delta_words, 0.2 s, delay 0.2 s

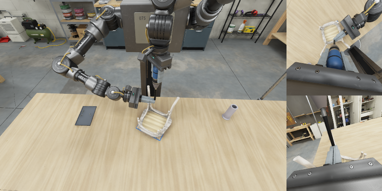R 41 532 448, 98 14 -13, -13 0 -99, 0. L 53 372 449, 0 100 0, -49 0 87, 35. Base. Camera 713, -1 74 67, 100 2 0

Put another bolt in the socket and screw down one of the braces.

R right 0 tipaway 0 open 12 L up 1 away 1 tipaway 1 close 35 B500500500
